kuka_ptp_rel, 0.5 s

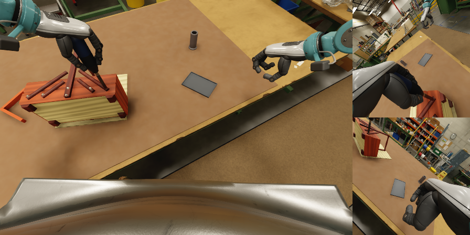R joints 45 59 -34 108 77 -68 0, 489 -269 968, -8 11 -99, 82 58 0, 5, tips 18 33 106, 18 62 108, 6 43 74. L joints 50 55 -25 116 79 -84 -4, 463 244 1043, -2 -2 -100, -67 74 -1, 25, tips 17 -19 124, 24 -59 125, 6 -59 126. Torso joints 317. Base. Camera 129 2 1352, 46 1 -89, 2 -100 0

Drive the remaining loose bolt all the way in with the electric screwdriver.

R: PTP_REL {A1 0.08, A2 -0.12, A3 -0.06, A4 -0.12, A5 -0.06, A6 -0.05, A7 -0.02}
R: GRIP(4.8)
L: PTP_REL {A1 3.55, A2 -0.57, A3 0.17, A4 -0.66, A5 1.60, A6 -2.79, A7 1.05}
L: GRIP(10.0)
L: SET_thumb({thumb_x 0.4, thumb_y 1.3, thumb_z 0.0})
L: SET_index({index_x -0.3, index_y -1.1, index_z 0.0})
L: SET_middle({middle_x 0.0, middle_y -1.4, middle_z 0.3})
